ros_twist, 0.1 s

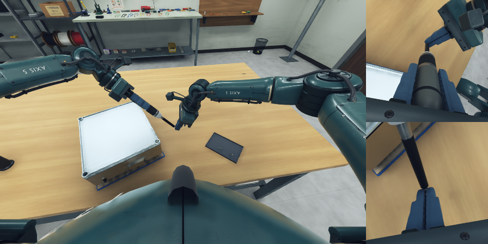R 486 23 79, 0 38 -92, 100 1 0, 2. L 487 144 205, -1 -64 -77, -76 -49 42, 29. Base. Head 0 48. Camera 108 0 529, 67 0 -74, 0 -100 0

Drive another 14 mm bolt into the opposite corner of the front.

right_twist: {linear: {x: 0.000, y: 0.000, z: 0.000}, angular: {x: 0.00, y: 0.00, z: 0.00}}
right_gripper: {position: 0.000}
left_twist: {linear: {x: 0.000, y: -0.001, z: -0.011}, angular: {x: 0.00, y: 0.00, z: 0.00}}
left_gripper: {position: 0.015}
cmd_vel: {linear: {x: 0.000, y: 0.000}, angular: {z: 0.00}}
head: {pan: 0.00, tilt: 0.00}
